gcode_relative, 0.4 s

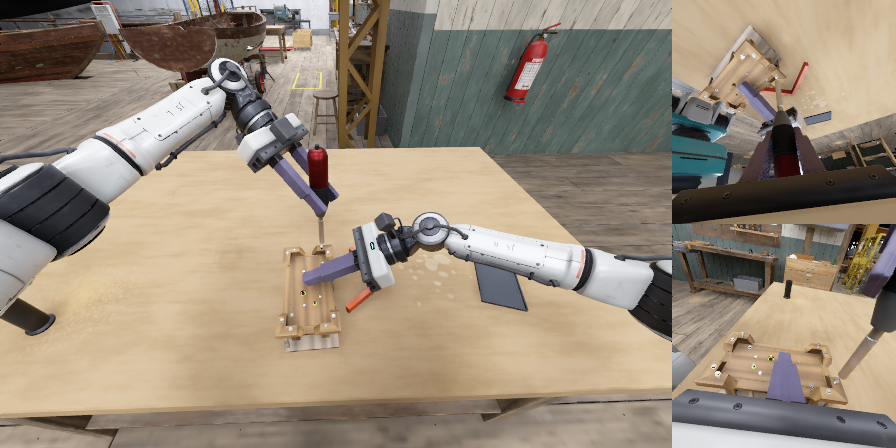R 446 42 847, -5 89 -46, 100 5 0, 0. L 523 5 992, -37 -62 -69, 86 -50 0, 36. Base. Camera 152 -3 1276, 73 -2 -68, -3 -100 0

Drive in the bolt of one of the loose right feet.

T2 G91 G1 X0.7 Y0.3 Z-0.1 A0.1 B-0.1 C5.1 S0.0
